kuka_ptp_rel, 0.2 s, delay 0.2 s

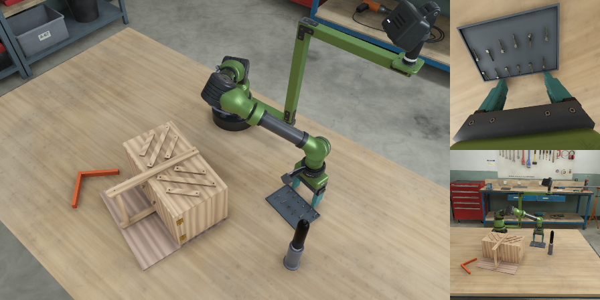R joints -23 61 68 103 -84 75 -73, 147 404 776, -1 1 -100, -25 -97 0, 76. Camera 813 622 1745, -50 -41 -76, -63 77 0

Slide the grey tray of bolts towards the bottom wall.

PTP_REL {A1 1.32, A2 -2.14, A3 1.19, A4 -0.79, A5 1.98, A6 2.02, A7 -3.26}
GRIP(76.1)
